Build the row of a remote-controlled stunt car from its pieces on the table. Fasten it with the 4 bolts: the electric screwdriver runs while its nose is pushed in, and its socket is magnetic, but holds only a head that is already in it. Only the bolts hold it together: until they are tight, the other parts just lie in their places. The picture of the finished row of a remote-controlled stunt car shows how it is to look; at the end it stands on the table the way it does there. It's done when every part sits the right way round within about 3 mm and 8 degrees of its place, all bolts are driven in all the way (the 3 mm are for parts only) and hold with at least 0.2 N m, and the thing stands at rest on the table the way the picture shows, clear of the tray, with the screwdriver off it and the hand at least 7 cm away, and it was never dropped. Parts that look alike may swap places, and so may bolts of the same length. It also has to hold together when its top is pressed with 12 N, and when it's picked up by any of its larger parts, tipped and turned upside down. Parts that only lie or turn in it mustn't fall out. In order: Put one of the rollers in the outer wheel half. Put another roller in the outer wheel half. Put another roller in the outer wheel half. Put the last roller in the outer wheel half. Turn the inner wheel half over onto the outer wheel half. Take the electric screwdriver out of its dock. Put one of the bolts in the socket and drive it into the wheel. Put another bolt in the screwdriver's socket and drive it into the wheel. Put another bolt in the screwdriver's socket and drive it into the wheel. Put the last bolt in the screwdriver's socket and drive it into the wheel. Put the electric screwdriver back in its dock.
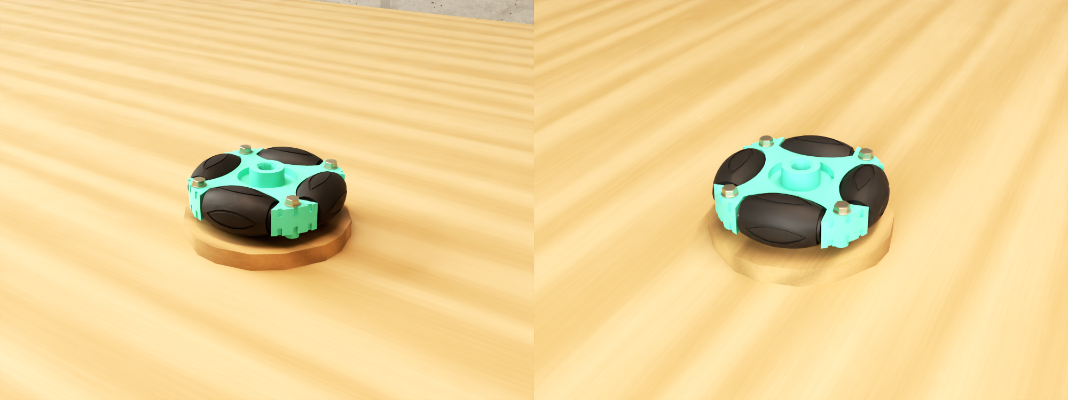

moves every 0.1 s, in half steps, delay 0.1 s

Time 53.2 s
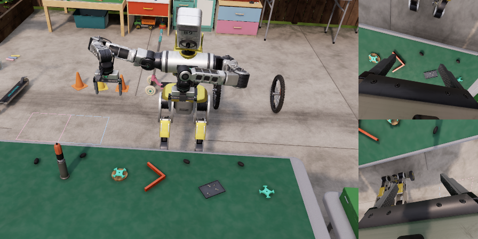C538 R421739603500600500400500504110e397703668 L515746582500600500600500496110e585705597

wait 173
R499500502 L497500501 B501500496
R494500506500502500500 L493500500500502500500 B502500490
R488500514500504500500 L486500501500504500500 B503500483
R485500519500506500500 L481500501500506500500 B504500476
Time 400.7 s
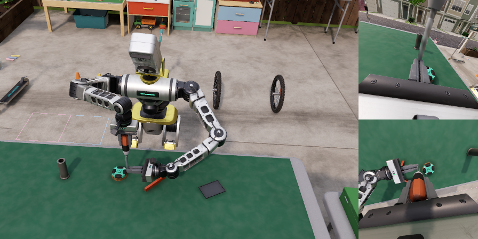C538 R452751521500600500400500509031e396708565 L452791521402515513513500599002e561765557

L500504500
hold
L500500500
hold
L500500500500500500540
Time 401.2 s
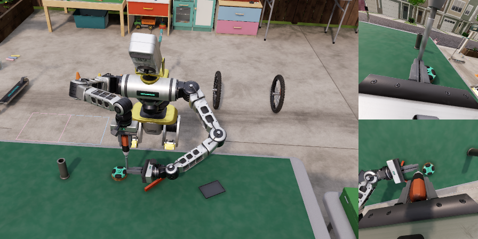C538 R452751521500600500400500509031e396708565 L452792521402514513513500599001e560766557

L500500500500500500540
L500500500500500500540
L500502500500500500513
hold
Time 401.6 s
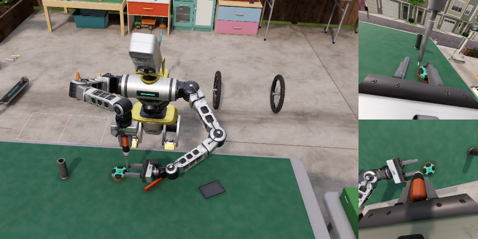C538 R452752521500600500400500509031e396708565 L452792521402514513513500599046e560766557

hold
hold
hold
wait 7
L504500500500500500509
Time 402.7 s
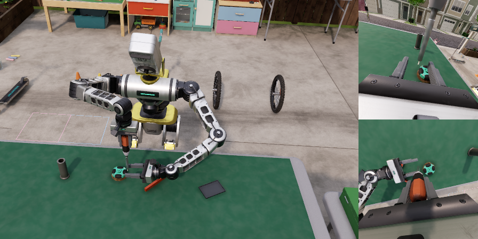C538 R452752521500600500400500509031e396708565 L452792521402514513513500599050e560766557

L512502500
R499500502 L519508504500498500519
R495502504 L521514507500498496500
R490504510 L511518513499496490509
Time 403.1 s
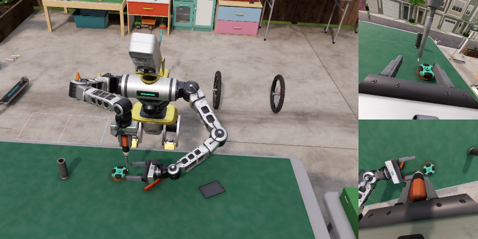C538 R452752521500600500400500509031e396708565 L455793521402514512512500599078e562766558

R481506521 L492522523499494486500
R473510531 L475528532499492481507
R466514536 L468534535499492478500
R464516539 L465534537500490477510
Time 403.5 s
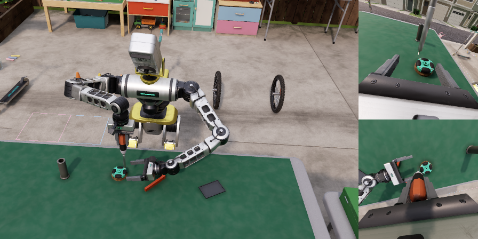C538 R447754526500600499400500509031e390709567 L452799527404526507507500600094e564763558

R463516541e451502525 L463530541500490477500
R463516541 L463528536499490481500
R463516541 L464530526499492486500
R463518536 L466532515499494490500
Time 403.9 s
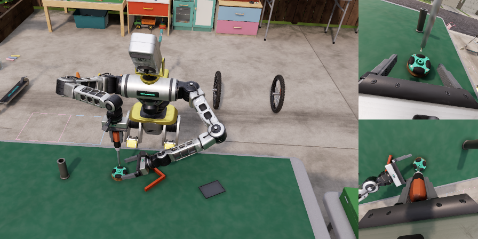C538 R439758535500600499400500509031e379710572 L444806535409541499499500600104e559755553

R467520529 L470534508
R475526523 L475534504501500498500
R488532514 L481530501
R497532505 L489522498
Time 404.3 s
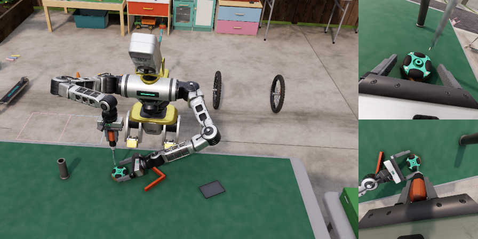C538 R433764541500600500400500509031e371713577 L438813536410544498498500600104e551756550

R501528503 L496516500
R502520501e498502499 L499508502
R502510501 L500502500
hold
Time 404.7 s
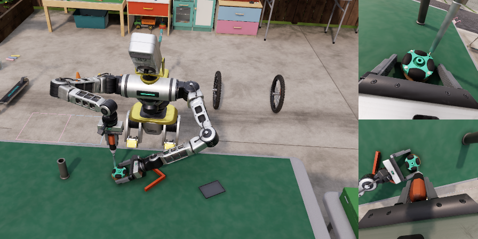C538 R433770542500600500400500509031e370715577 L437816536410544498498500600104e549760550

R502500501
hold
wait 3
L500500500500500500460
L500500500500500500460
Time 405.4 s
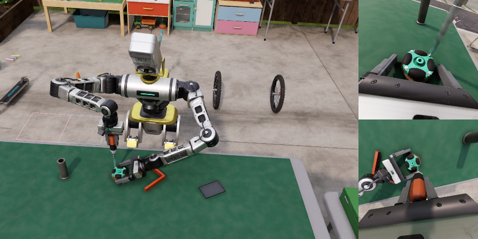C538 R433770542500600500400500509031e370715576 L437816536410544498498500600104e549760550

L500500500500500500460
L500500500498500499490
L500500500500500500490
L500500500500500500490
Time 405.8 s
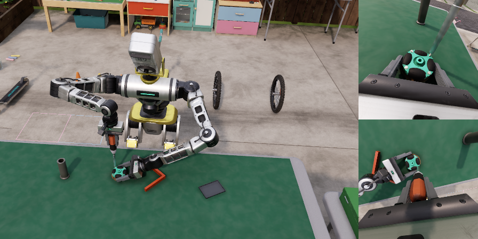C538 R433770542500600500400500509031e370715576 L437816536410544498498501600078e549759550

hold
hold
hold
hold
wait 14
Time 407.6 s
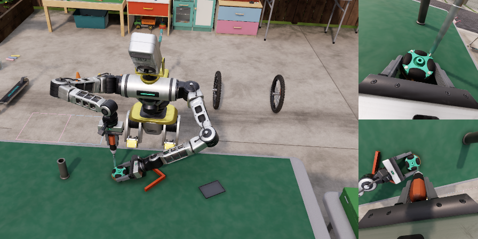C538 R433770542500600500400500509031e370715576 L437816536410544498498501600078e549759550

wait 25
R499498502
R499496502
hold
hold
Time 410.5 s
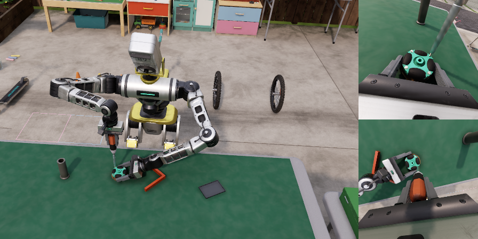C538 R433770542500600500400500509031e370715577 L437816536410544498498501600078e549759550

R500500500
R503504499
R502506501
R500506500
R500504500
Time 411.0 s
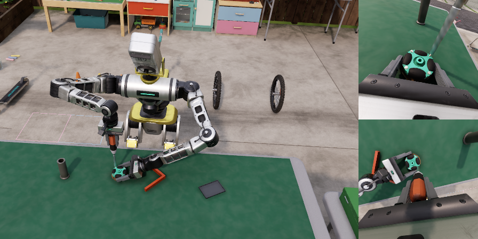C538 R433771542500600500400500509031e370715576 L437816536410544498498500600078e549759550

hold
hold
hold
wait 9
R500502500
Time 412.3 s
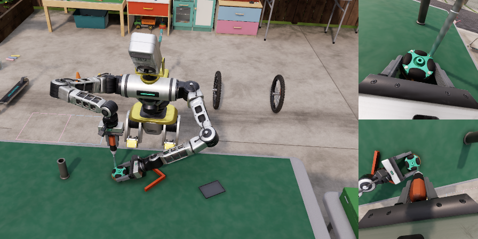C538 R433772542500600500400500509031e370716576 L437816536410544498498501600078e549759550

R500504500
R499504502
R499502502
R500502500
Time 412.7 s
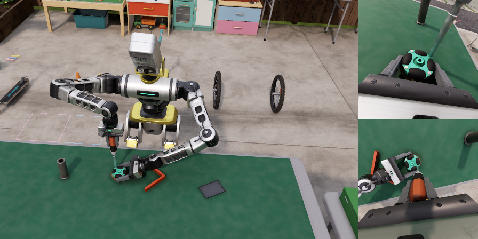C538 R433772542500600500400500509031e369716576 L437816536410544498498501600078e549759550

R500504500
hold
R502508501
R499508502
R499508502
hold
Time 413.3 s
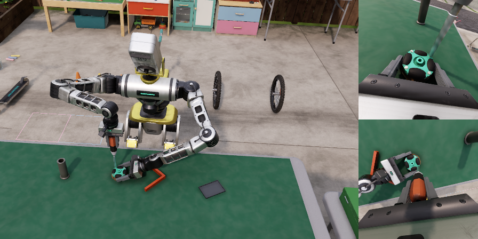C538 R433773542500600500400500509031e369717576 L437816536410544498498501600078e549759550

hold
hold
hold
hold
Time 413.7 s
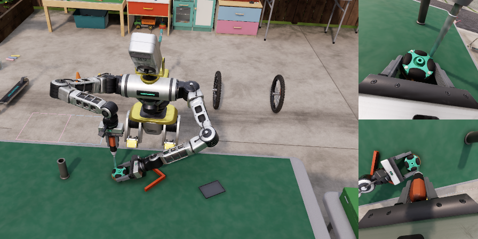C538 R433773542500600499400500509031e369717576 L437816536410544498498501600078e549759550

hold
hold
hold
hold
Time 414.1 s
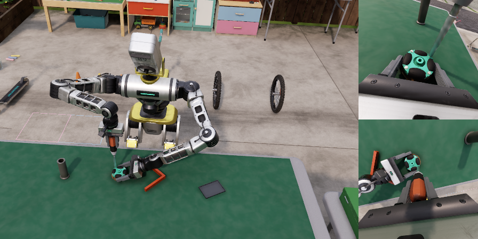C538 R433773542500600499400500509031e369717576 L437816536410544498498501600078e549759550

R502506501
R500506500
hold
hold
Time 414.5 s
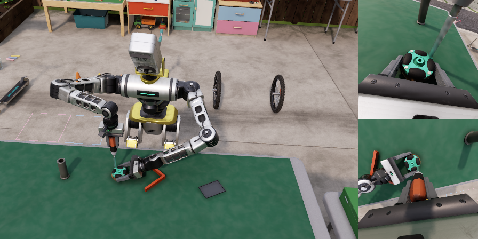C538 R433773542500600500400500509031e369717576 L437816536410544498498501600078e549759550

hold
R497506501
R497508501
hold
